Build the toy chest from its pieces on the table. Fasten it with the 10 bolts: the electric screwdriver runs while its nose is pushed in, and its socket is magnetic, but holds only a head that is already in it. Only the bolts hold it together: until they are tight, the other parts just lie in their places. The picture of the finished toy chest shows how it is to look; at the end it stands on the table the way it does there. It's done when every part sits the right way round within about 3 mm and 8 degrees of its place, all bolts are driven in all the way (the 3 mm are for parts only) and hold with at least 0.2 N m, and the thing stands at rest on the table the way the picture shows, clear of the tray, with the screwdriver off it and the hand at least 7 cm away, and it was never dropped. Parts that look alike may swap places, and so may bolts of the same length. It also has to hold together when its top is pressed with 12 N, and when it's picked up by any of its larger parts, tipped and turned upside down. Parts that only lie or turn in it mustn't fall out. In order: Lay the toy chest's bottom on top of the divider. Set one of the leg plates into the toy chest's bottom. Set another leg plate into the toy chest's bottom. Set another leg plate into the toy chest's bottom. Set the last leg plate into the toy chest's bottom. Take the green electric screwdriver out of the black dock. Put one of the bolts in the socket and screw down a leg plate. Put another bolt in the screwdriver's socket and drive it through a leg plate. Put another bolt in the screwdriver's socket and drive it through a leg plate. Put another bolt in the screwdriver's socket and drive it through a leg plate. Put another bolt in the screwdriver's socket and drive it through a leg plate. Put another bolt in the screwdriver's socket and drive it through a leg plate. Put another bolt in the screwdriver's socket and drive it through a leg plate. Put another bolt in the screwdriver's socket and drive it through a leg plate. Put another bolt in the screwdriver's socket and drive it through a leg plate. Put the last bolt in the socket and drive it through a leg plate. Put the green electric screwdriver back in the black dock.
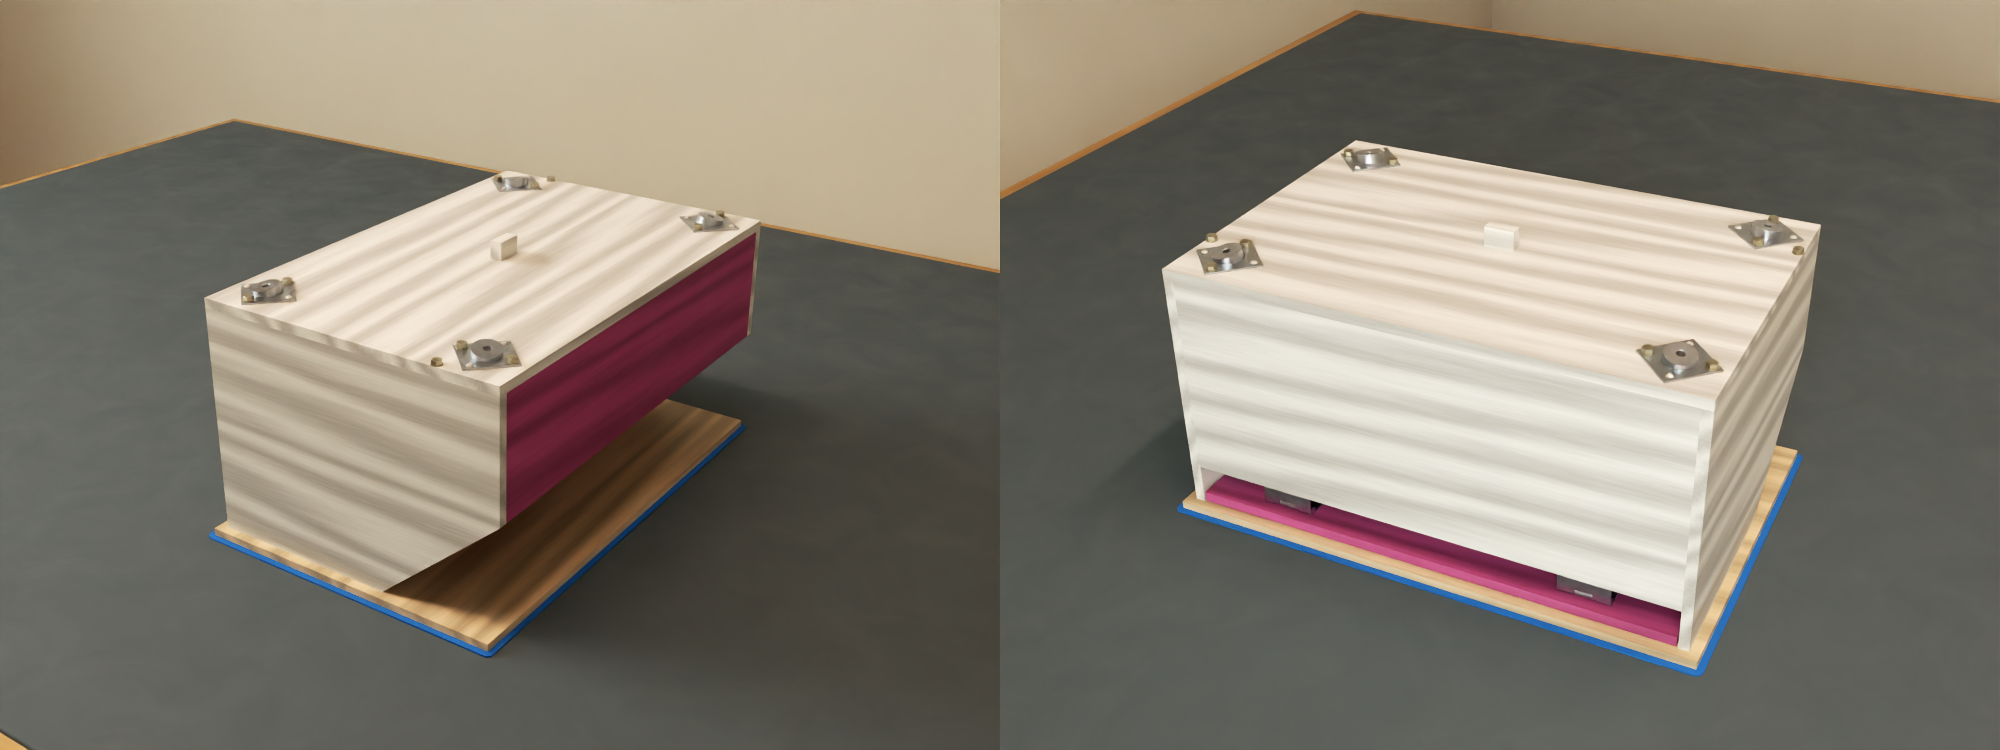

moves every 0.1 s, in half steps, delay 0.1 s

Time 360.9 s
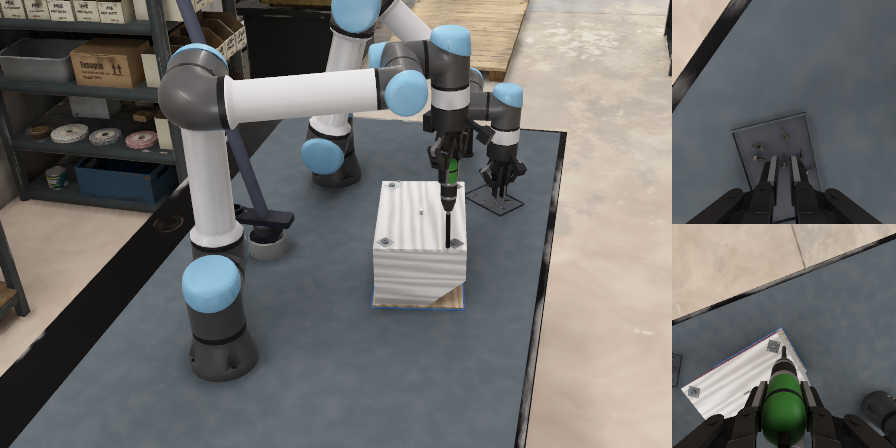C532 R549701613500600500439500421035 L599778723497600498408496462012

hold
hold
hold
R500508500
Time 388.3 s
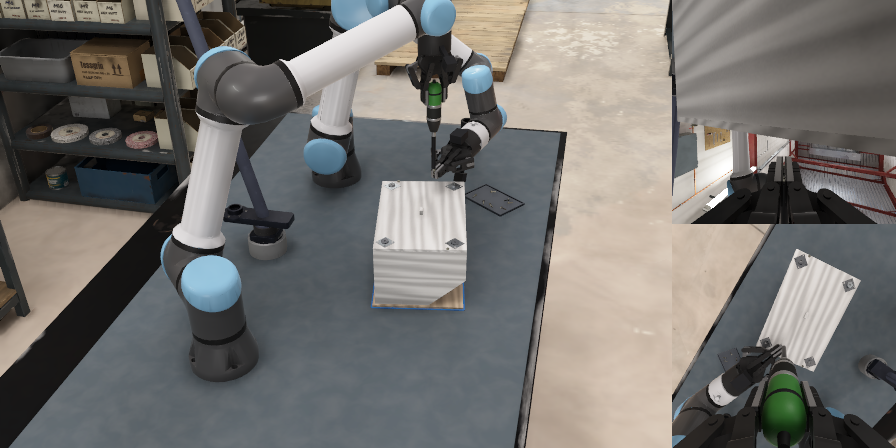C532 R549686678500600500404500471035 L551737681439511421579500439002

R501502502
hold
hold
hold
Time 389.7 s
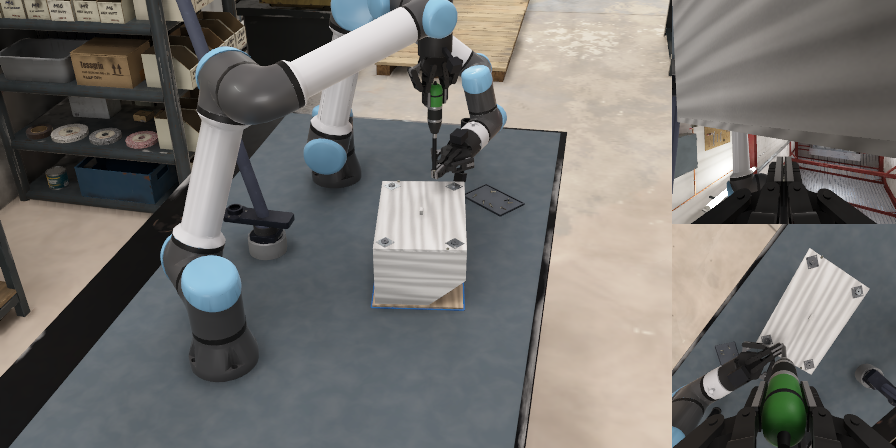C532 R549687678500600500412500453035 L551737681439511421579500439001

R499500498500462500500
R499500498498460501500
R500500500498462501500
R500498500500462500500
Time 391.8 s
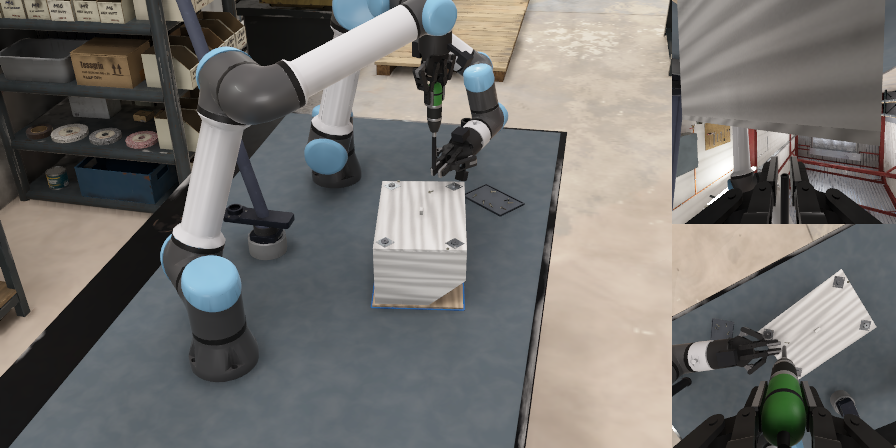C532 R549685678500600500431500427035 L552736682439511421579500439013

R500486500
R500490500
hold
hold
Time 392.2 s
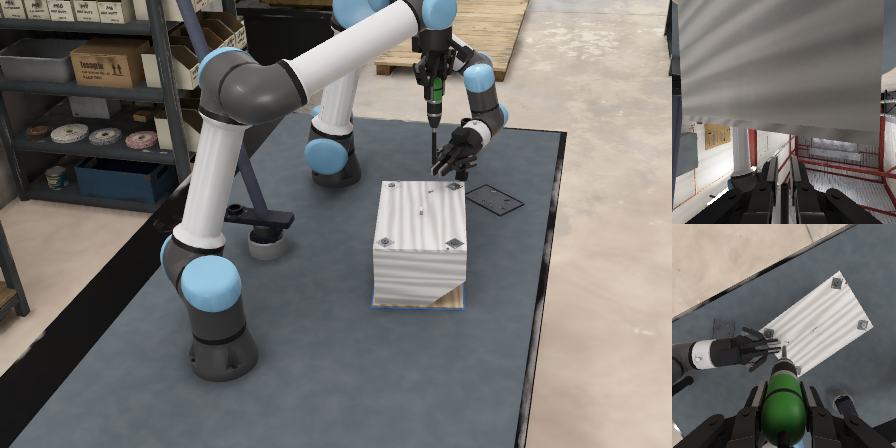C532 R549683678500600500431500427035 L552736682439511421579500439013

hold
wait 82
R497496495 L501496502503500497500
R495490485 L502492504507500492500
R489486467 L503488505517500483500
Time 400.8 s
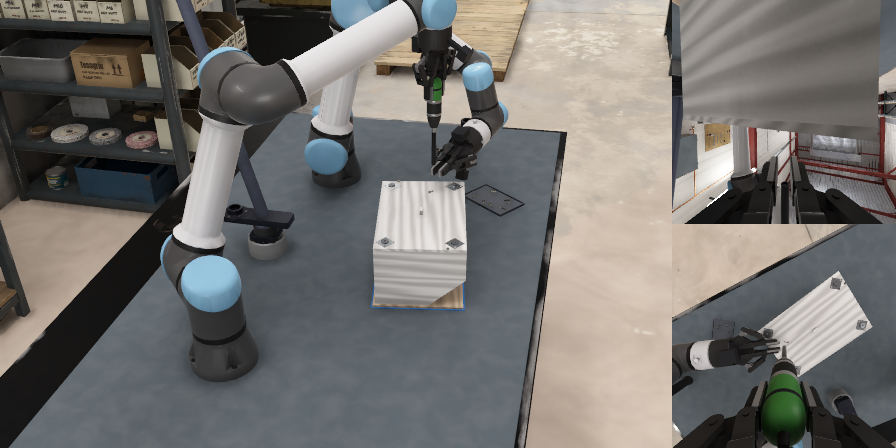C532 R548682677500600499431500427035 L552736683440515422579499439013

R484484450500498500500 L504484505525500473500
R476482430 L501480502535502462500
R470486412500496500500 L497480497544502453500
R468488402 L491484491549502449500
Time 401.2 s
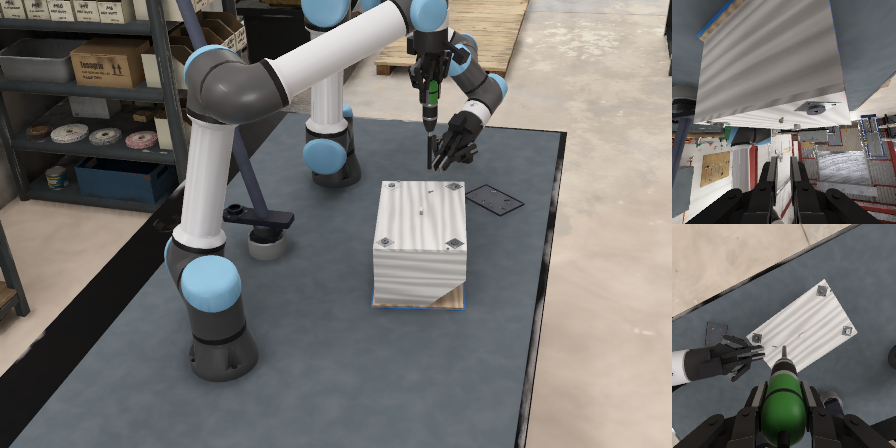C532 R543680662500600500433500426035 L553732683446547430577494437013

R466492399500496500500 L487488486553504447500
R467494401 L483498483553504447500
R466496403497496499500 L485508483554506446500
R466496403497496499500 L488518484553506449500
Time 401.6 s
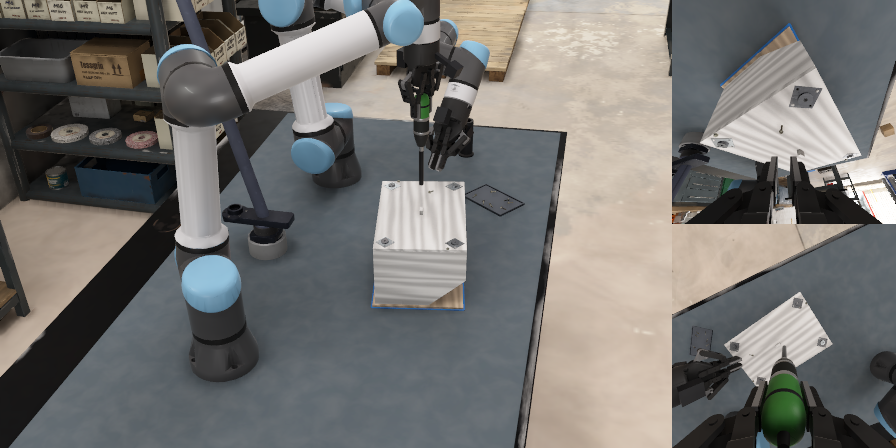C532 R536679641500600500435500424035 L550732680470586458572491431013

R468496402498496501500 L491522486552506451500
R467498401498496501500 L493526490546506457500
R468498402 L496526495537506465500
R468498402499496498500 L499522498527506477500
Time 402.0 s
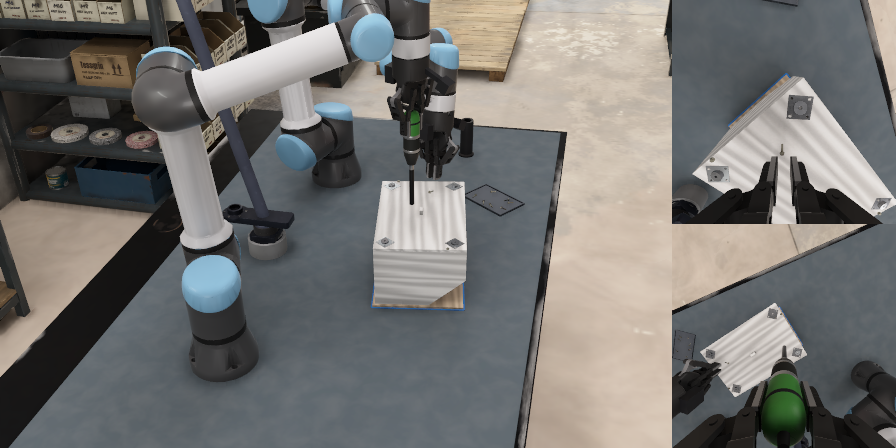C532 R529679619500600500437500422035 L549737678497599490566494425013

R469500404 L501516497516504486500
R469502409498498501500 L499512498
R470502417498498501500
R477500431498498501500
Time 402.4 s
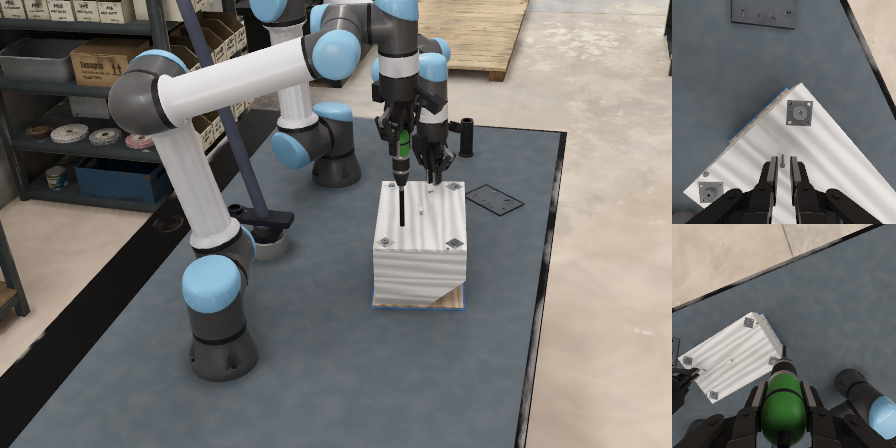C532 R522680600501600501439501421035 L549739678503600497565496424013

R483500444
R489500461
R495498476
R499496487
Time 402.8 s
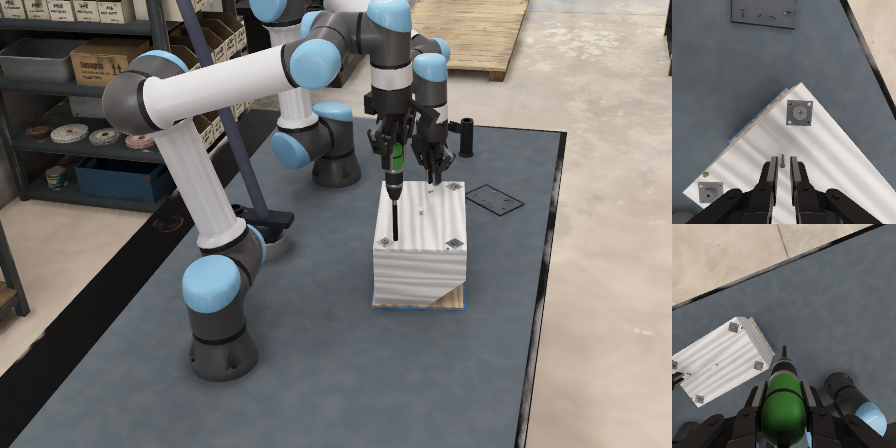C532 R519680591500600500439500421035 L549739678503600497565495424013

hold
hold
hold
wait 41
L500504500
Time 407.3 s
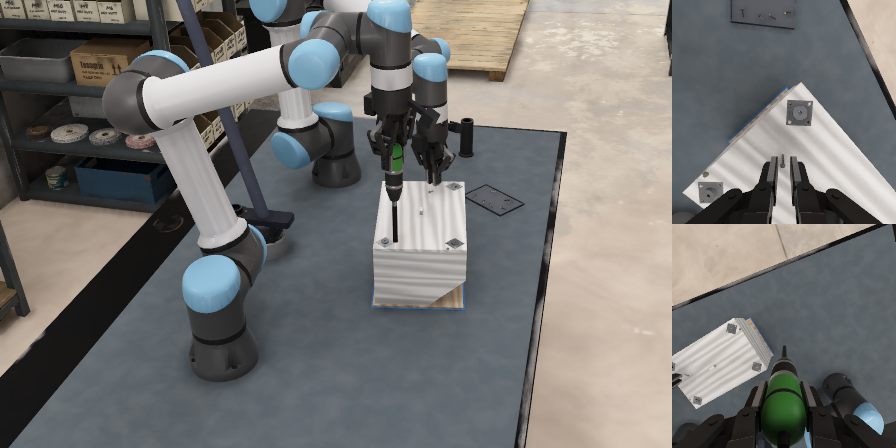C532 R519680590500600500439500421035 L549739678503600497565496424013

L499510503
L499516503502502499500
L500518500
L500516500500502500500
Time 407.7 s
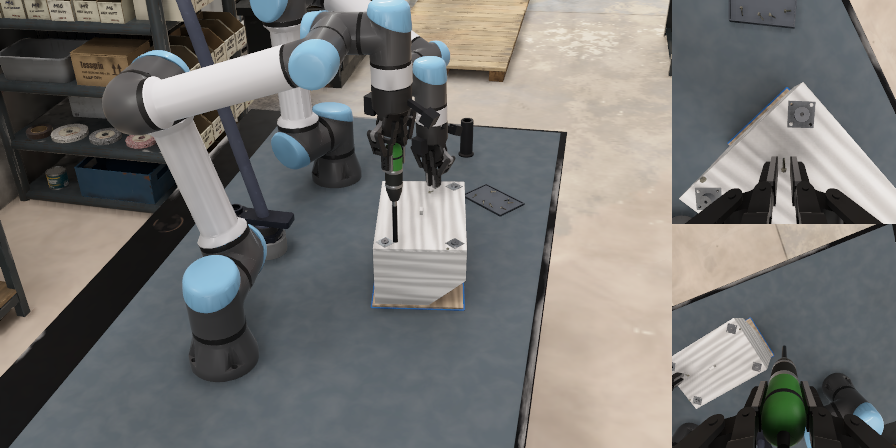C532 R519680590500600500439500421035 L549742678503600497564496423013

L501510502
hold
L500502500
hold
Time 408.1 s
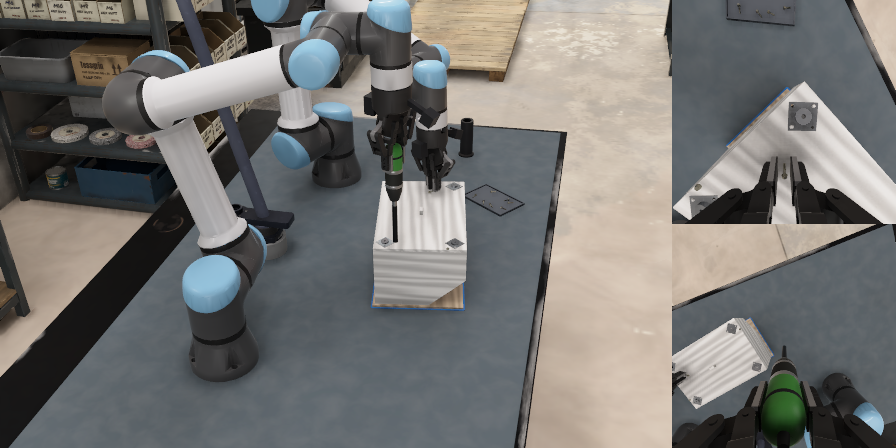C532 R519680590500600500439500421035 L549744678503600497563496423013

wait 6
L500502500
L500506500
L501508502
L501506502
